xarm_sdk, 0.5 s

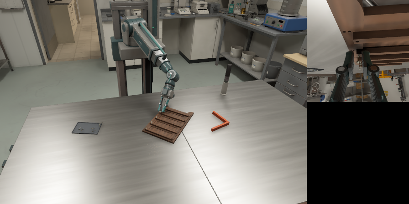R 616 61 35, 49 -45 -74, 70 72 2, 14. Base. Camera 1616 -243 773, -81 20 -55, 24 97 0
arm.set_servo_cartesian([616.3, 60.6, 35.4, 178.2, 41.8, 134.7])
arm.set_gripper_position(128)
base.move(0.0, 0.0, 0.0)

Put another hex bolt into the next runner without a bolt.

arm.set_servo_cartesian([619.8, 55.9, 39.2, 170.5, 24.7, 130.3])
